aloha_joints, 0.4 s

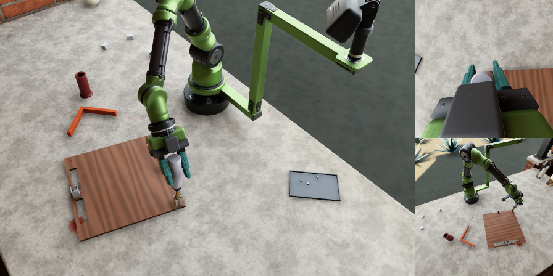R joints -8 20 29 109 20 37 -79, 349 330 160, 10 56 -82, 98 -17 0, 39. Camera 659 857 970, -41 -54 -74, -79 61 0
[-0.139, 0.352, 0.502, 1.898, 0.351, 0.651, -1.371, 0.42]

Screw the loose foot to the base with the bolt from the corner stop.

[-0.145, 0.348, 0.498, 1.897, 0.345, 0.652, -1.361, 0.31]
